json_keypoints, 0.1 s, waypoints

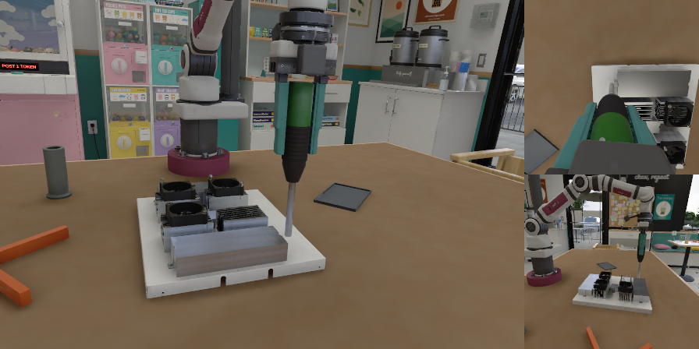R 519 -10 185, 1 0 -100, -20 -98 0, 37. Camera 949 -277 298, -85 43 -30, 43 90 5
{"arm": {"points": [518.7, -10.4, 305.5, 525.0, 17.5, 185.5, 513.6, -38.5, 185.5]}}

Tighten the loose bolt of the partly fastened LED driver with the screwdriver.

{"arm": {"points": [519.1, -11.6, 304.9, 523.6, 11.2, 184.9, 514.2, -35.1, 185.0]}}
